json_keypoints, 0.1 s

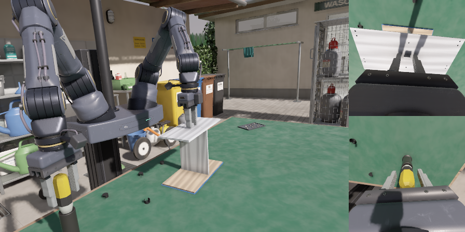R 420 -485 147, 0 0 -100, 27 -96 0, 58. L 480 -6 210, 0 0 -100, -10 100 0, 32. Base. Camera 954 -698 436, -61 76 -23, 79 61 -7
{"right": {"points": [420.6, -485.8, 267.4, 409.5, -447.9, 147.5, 430.6, -522.7, 147.2]}, "left": {"points": [479.0, -6.2, 330.1, 477.0, 20.1, 210.1, 482.2, -32.0, 210.0]}, "base": [0.0, 0.0, 0.000]}

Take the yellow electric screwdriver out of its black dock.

{"right": {"points": [420.1, -485.9, 260.2, 409.2, -448.1, 140.4, 430.3, -523.0, 140.1]}, "left": {"points": [478.8, -5.9, 330.1, 476.9, 20.2, 210.1, 482.1, -31.9, 210.1]}}
